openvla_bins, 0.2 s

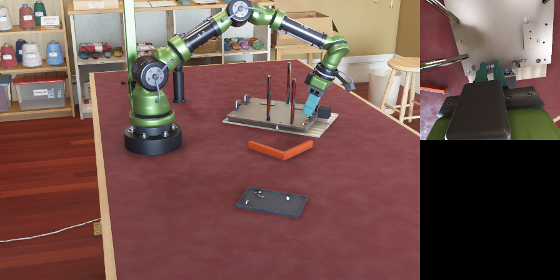R 311 -95 1741, -30 82 49, 45 -34 83, 17. Camera 617, -1 -93 -37

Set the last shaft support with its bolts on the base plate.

128 128 128 128 128 128 88
